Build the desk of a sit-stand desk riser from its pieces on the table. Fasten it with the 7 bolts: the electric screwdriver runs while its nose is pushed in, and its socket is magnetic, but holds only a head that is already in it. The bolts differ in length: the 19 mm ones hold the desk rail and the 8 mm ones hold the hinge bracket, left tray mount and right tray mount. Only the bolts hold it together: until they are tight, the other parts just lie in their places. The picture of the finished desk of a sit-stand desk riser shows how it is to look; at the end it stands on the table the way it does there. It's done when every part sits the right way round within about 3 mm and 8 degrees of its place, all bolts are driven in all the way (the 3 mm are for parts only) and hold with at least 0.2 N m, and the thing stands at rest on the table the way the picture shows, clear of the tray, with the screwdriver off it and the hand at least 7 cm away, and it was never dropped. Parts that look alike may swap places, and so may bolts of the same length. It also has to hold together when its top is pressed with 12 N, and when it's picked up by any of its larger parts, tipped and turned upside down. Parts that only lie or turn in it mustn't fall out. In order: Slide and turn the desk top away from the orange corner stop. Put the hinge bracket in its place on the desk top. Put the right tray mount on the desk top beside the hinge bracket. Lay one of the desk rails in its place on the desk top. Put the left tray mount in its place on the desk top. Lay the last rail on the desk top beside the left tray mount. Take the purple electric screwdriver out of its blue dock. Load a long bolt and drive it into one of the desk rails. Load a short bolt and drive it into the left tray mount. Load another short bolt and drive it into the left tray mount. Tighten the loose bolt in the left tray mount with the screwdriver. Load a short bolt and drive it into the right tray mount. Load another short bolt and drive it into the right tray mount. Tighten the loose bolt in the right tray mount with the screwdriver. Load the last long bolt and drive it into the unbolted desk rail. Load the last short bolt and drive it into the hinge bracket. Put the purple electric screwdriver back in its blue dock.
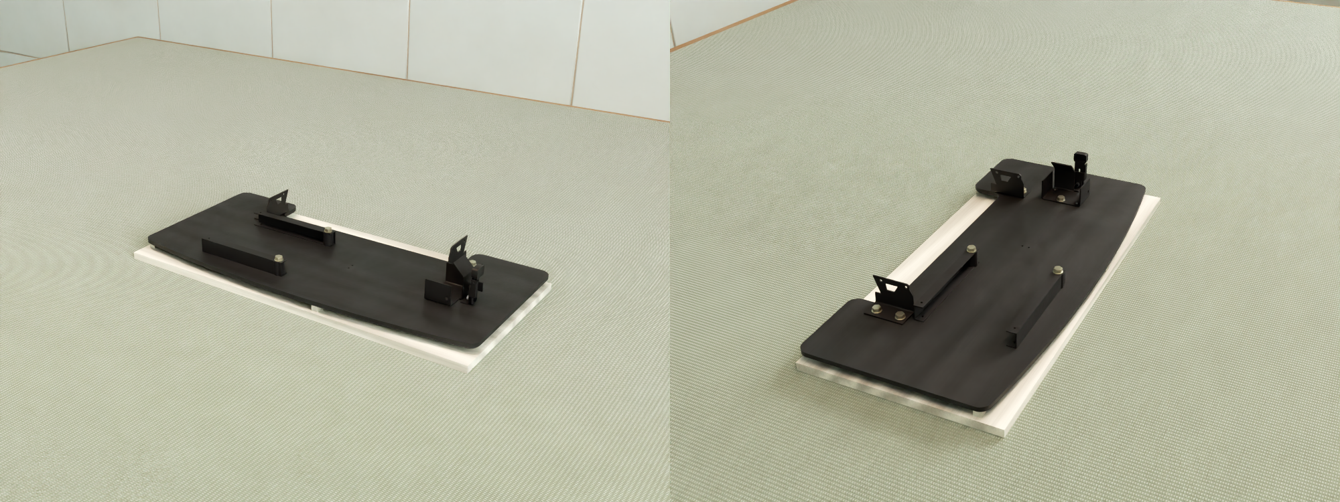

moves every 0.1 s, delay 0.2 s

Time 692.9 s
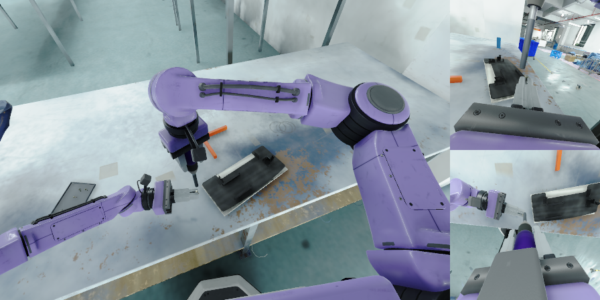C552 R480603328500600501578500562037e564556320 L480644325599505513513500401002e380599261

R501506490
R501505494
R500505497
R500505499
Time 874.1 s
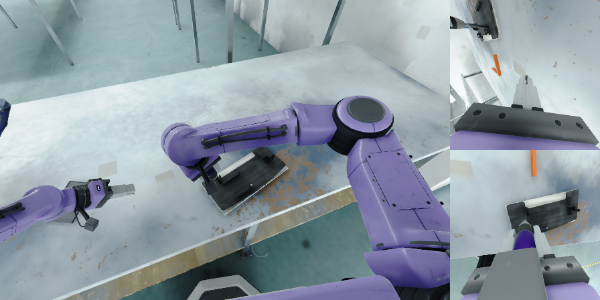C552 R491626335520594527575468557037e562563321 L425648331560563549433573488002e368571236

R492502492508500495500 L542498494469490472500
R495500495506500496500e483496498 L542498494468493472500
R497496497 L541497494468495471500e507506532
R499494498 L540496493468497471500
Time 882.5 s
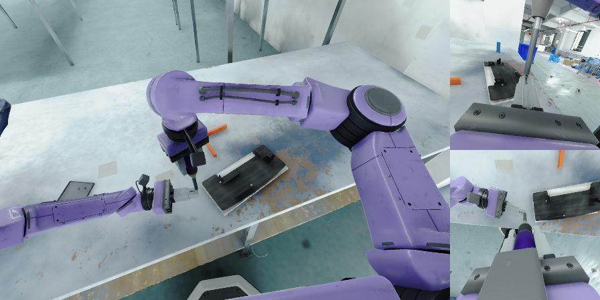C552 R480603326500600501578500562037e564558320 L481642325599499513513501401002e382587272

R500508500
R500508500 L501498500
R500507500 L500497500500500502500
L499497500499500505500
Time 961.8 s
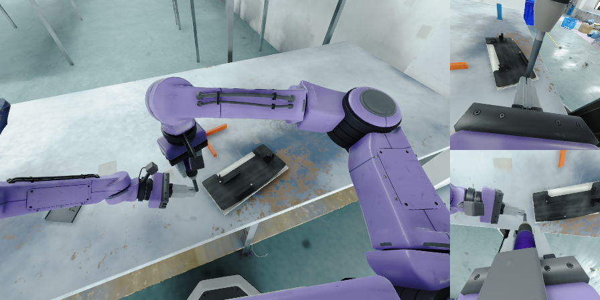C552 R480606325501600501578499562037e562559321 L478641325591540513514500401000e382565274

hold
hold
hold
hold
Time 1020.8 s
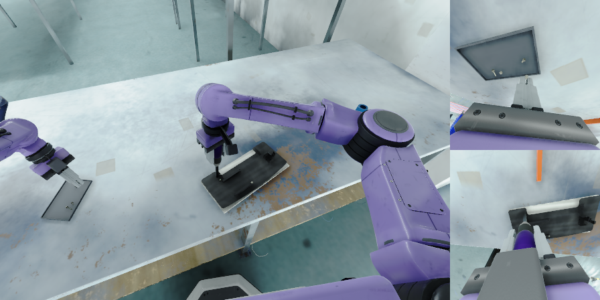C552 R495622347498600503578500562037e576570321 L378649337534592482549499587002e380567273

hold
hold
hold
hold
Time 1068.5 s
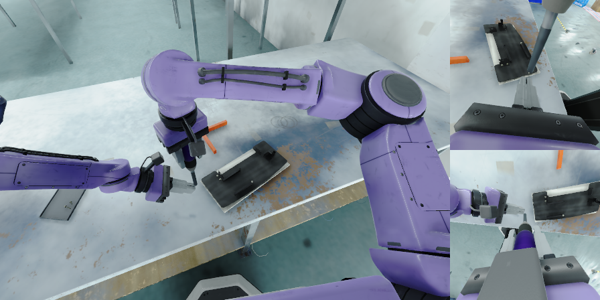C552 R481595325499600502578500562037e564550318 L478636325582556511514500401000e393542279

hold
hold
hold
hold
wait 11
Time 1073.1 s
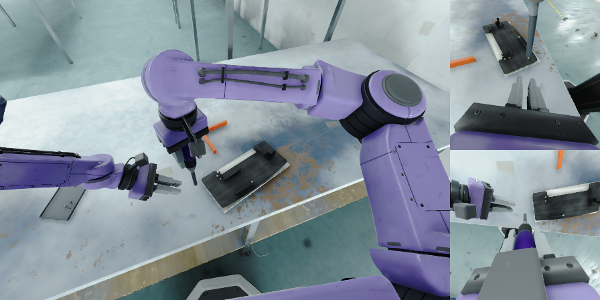C552 R481595325499600502578500562037e564550318 L466634324579560508499515401014e391538274

R524494522 L466504504529530516500
R536502532 L465504505529529516500
R543508538e536516500 L464504506528529516500
R547511540 L463504507528529516500
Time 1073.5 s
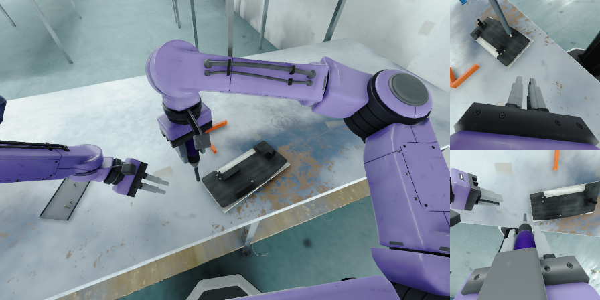C552 R484592328499600502578500562037e567550318 L455635325570571505465540415014e392534271

R548512540 L463504507528530516500
R548512540e534518496 L464503507527531515500
R547511540 L465503506526531514500
R548511540 L465503506525532513500
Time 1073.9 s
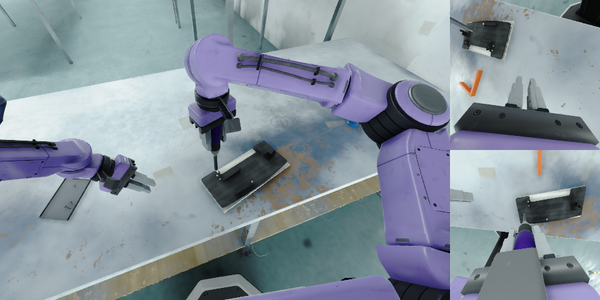C552 R497595340498600502578500562037e578555318 L443636327559580508435553446014e390532267

R548511540e526516493 L466504505525533513500
R548511540 L465503504524534512500
R548511541 L464503504523535512500
R547511541 L464502504521536511500
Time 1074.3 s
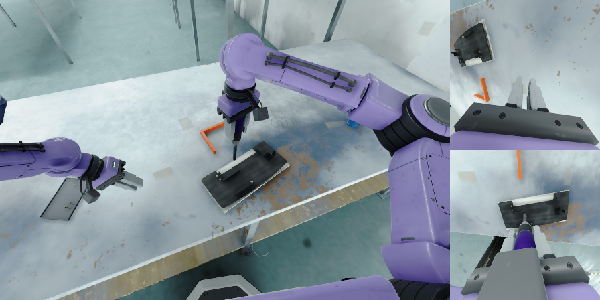C552 R512600353499600502578500562037e587560316 L432638329550586512415552487014e386534263

R546512540e514515495 L463503504520537511500
R541515535 L464502505518538511500
R534520528 L464502504517538511500
R523523519 L465502503516539510500
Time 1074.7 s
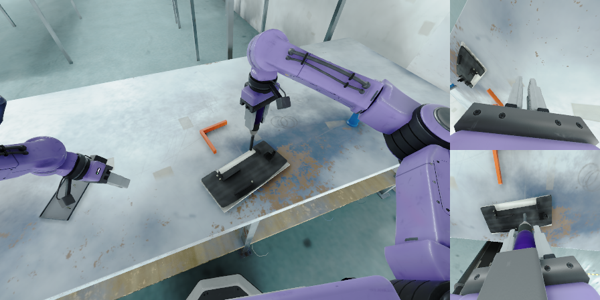C552 R525603364499600501578500562037e593564315 L422638331545588515413541527014e381538258

R513523510 L465502503514539510497
R505517504 L465502502512540510500
R501510501 L465502502511541510500
L465503502509541510500
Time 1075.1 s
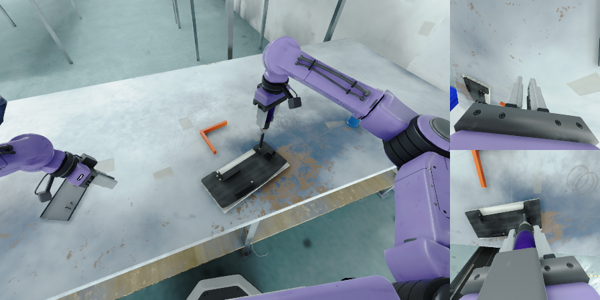C552 R535610373499600501578500562037e594569314 L410639332541590512432521571011e377544255

L465503502508542510500
L465503502507541511500
L465503502507542511503e501510508
L465502502506542511500
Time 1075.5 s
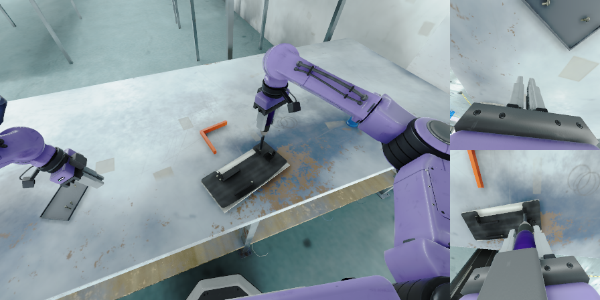C552 R536613374499600502578500562037e595570314 L399640333535594505468506595011e376548257

L464502502506542511497
L463501503505541511500
L463502503506541511500
L463503504505540511500
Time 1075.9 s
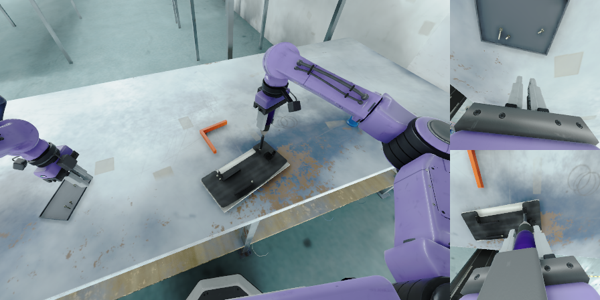C552 R536613374499600502578500562037e595570314 L389640334525597498513499599010e376550259

L465504504506540511500
L469509504505535510500
L475515503504529508500
L483521502503521506500
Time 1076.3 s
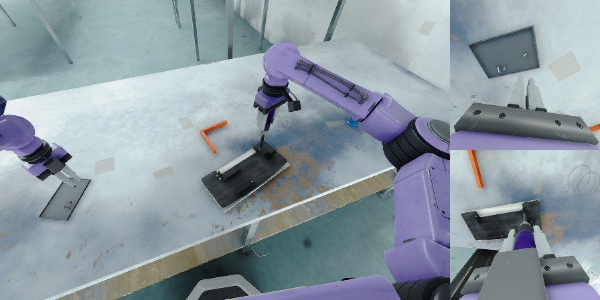C552 R536612374499600502578500562037e595570314 L379640335514599496550497587010e377552261

L490523500
L496519500
L499512500
hold
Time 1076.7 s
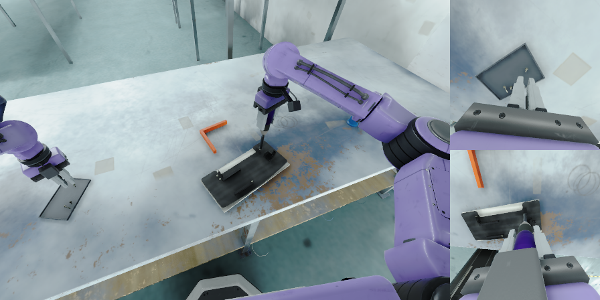C552 R536612374499600502578500562037e595570314 L371646336504600497575499566010e377555262

hold
hold
L500500499
hold
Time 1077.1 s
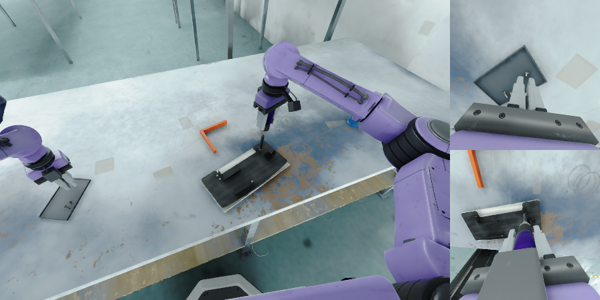C552 R536612374499600502578500562037e595570314 L371649336503600498576499565010e377556263

hold
hold
hold
hold
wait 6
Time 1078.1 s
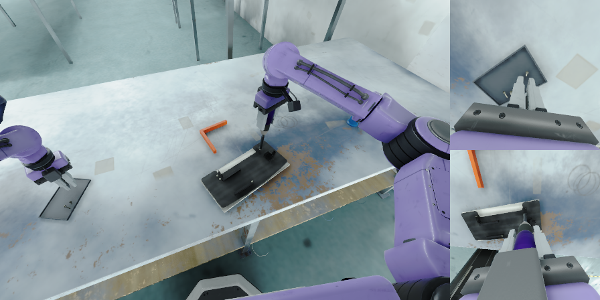C552 R536612374499600502578500562037e595570314 L371649336503600498576499565010e377556263

hold
hold
hold
hold
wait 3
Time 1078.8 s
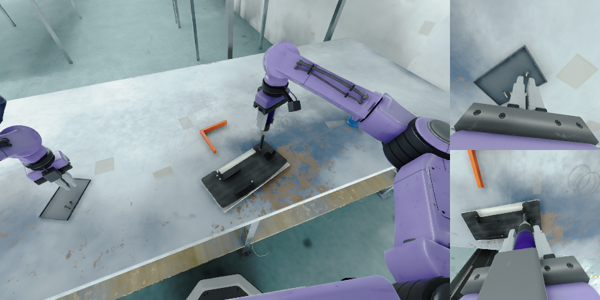C552 R536612374499600502578500562037e595570314 L371649336503600498576499565010e377556263

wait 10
L501501500
L501504500
L501506499
L501507499
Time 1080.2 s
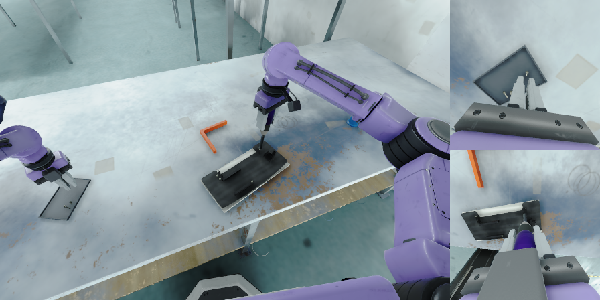C552 R536612374499600502578500562037e595570314 L371649336503600498576499565010e377556263

L501507499
L501507500
L501507500
L500507500
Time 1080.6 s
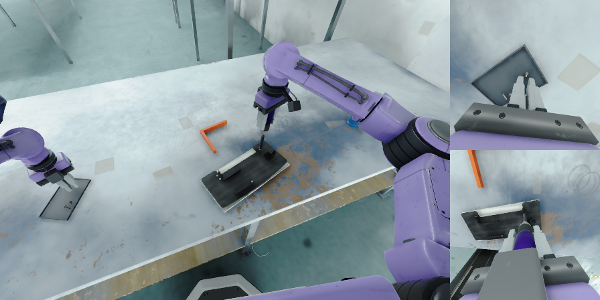C552 R536612374499600502578500562037e595570314 L372651336503600497576499565010e377556264

L500507499
L499507500
L500506500
L500505500
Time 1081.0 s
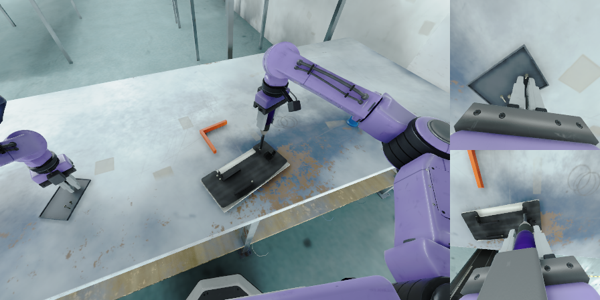C552 R536612374499600502578500562037e595570314 L372654336503600497576499565010e377557265

hold
L500500500
hold
hold
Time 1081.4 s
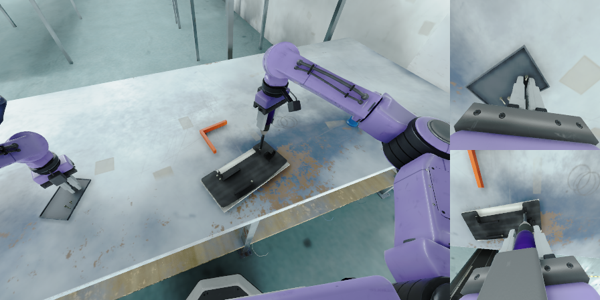C552 R536612374499600502578500562037e595570314 L371655336503600498576499565010e377558266

hold
hold
hold
hold
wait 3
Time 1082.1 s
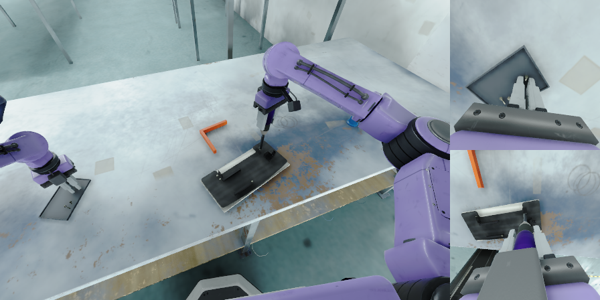C552 R536612374499600502578500562037e595570314 L371655336503600498576499565010e377558265

hold
L500500499
hold
hold
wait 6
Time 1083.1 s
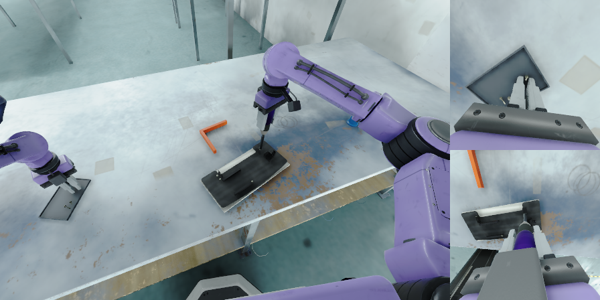C552 R536612374499600502578500562037e595570314 L371655336503600498576499565010e377557265

hold
hold
hold
hold
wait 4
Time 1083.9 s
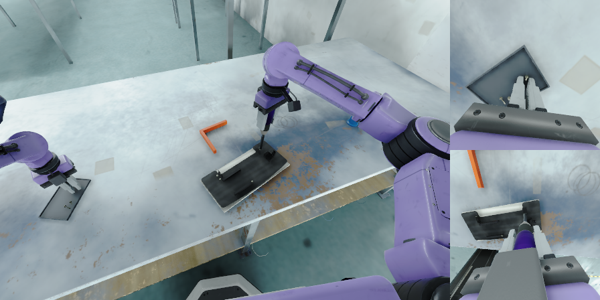C552 R536612374499600502578500562037e595570314 L371655336503600498576499565010e377557265

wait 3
L500500500500500500497
hold
L500500500499500500497
hold
hold
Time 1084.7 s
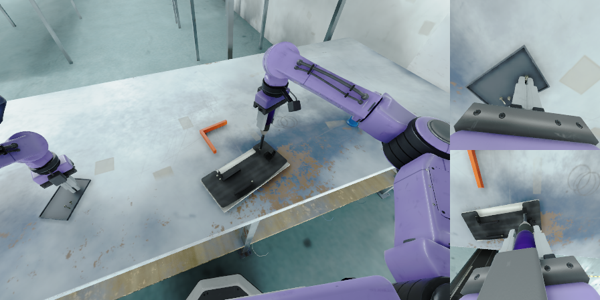C552 R536612374499600502578500562037e595570314 L371655336503600498576499565004e377557265

hold
hold
L500500499500500500509
hold
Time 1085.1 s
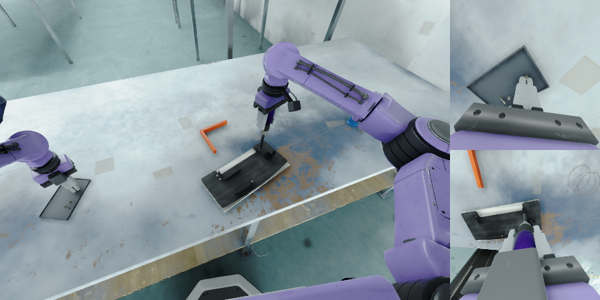C552 R536612374499600502578500562037e595570314 L371655336503600497576500565001e377558266

hold
L500500499500500500509
hold
hold
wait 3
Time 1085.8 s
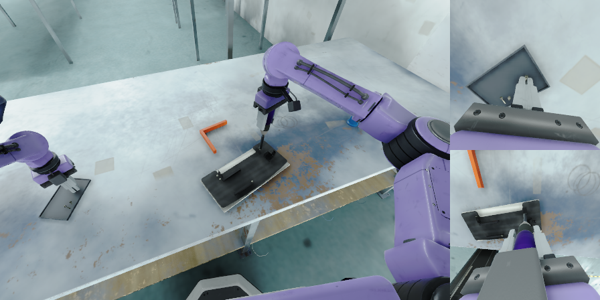C552 R536612374499600502578500562037e595570314 L371655336503600497576500565002e377557266

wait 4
L500500500500500500508
L501496500
L501489500
L500484500
L500481500
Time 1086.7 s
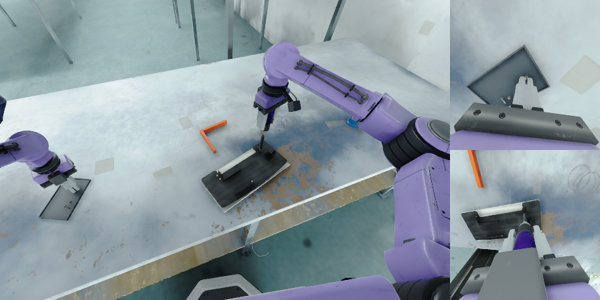C552 R536612374499600502578500562037e595570314 L372654336503600497576500565002e377557265

L499485500
L499490500
hold
hold
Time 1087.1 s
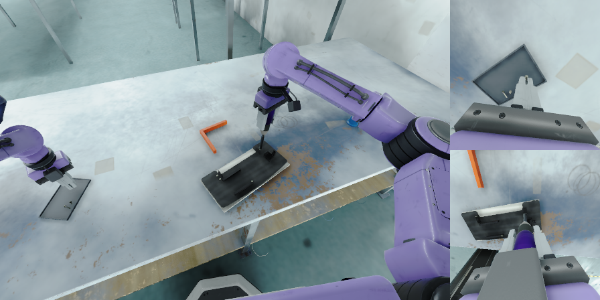C552 R536612374499600502578500562037e595570314 L372649336503600497576500565002e377555264

hold
hold
hold
hold
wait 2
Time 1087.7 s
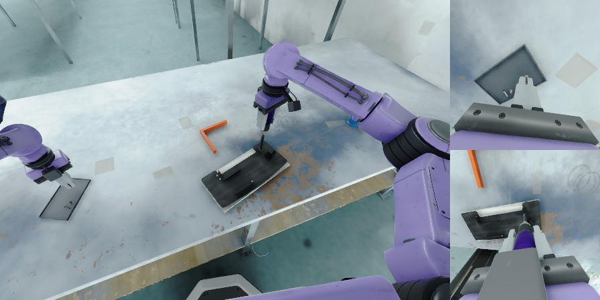C552 R536612374499600502578500562037e595570314 L371649336503600497576500565002e377555264

hold
hold
hold
hold
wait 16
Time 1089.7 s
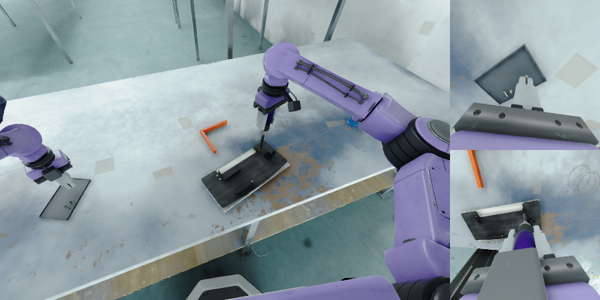C552 R536612374499600502578500562037e595570314 L371649336503600497576500565002e377555264

hold
hold
hold
hold
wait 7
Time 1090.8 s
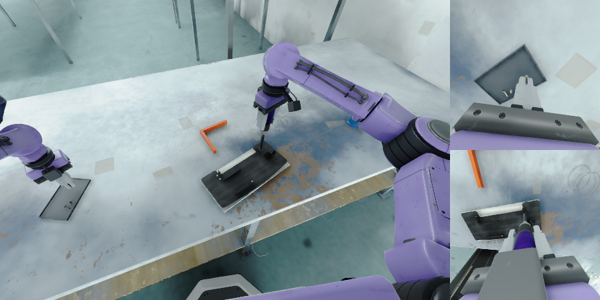C552 R536612374499600502578500562037e595570314 L371649336503600497576500565002e377555264

hold
hold
hold
hold
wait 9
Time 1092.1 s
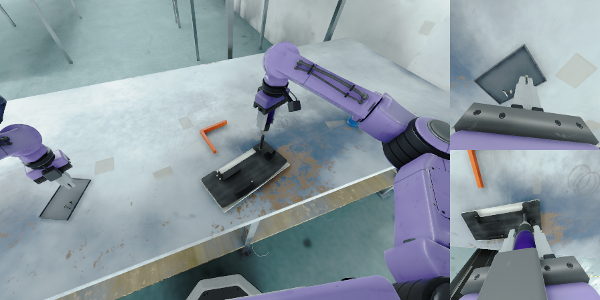C552 R536612374499600502578500562037e595570314 L371649336503600497576500565002e377555264

hold
hold
hold
hold
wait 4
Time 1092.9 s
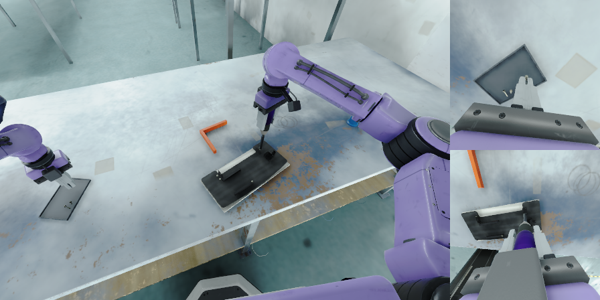C552 R536612374499600502578500562037e595570314 L371649336503600497576500565002e377555264

hold
hold
hold
hold
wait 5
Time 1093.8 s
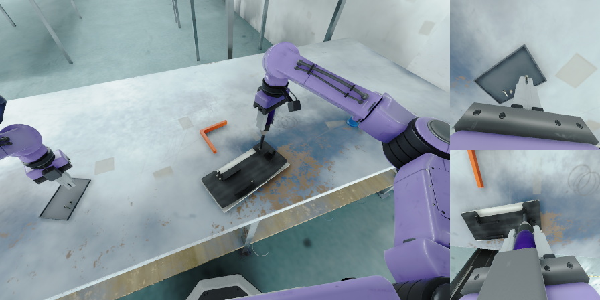C552 R536612374499600502578500562037e595570314 L371649336503600497576500565002e377555264

hold
hold
hold
hold
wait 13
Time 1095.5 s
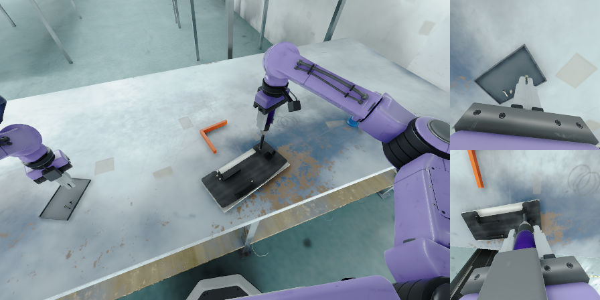C552 R536612374499600502578500562037e595570314 L371649336503600497576500565002e377555264

hold
hold
hold
hold
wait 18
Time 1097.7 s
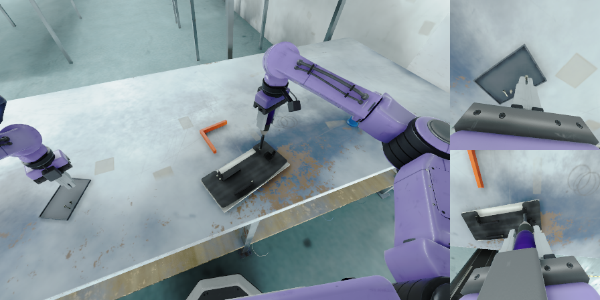C552 R536612374499600502578500562037e595570314 L371649336503600497576500565002e377555264

hold
hold
hold
hold
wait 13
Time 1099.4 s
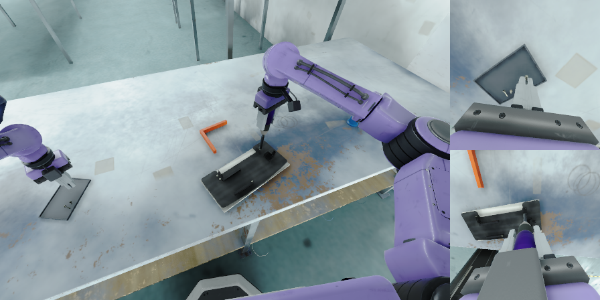C552 R536612374499600502578500562037e595570314 L371649336503600497576500565002e377555264

hold
hold
hold
hold
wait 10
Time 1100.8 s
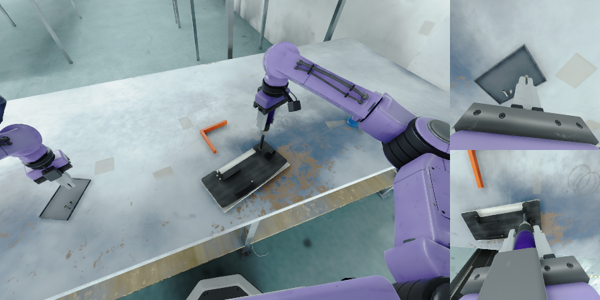C552 R536612374499600502578500562037e595570314 L371649336503600497576500565002e377555264

hold
hold
hold
hold
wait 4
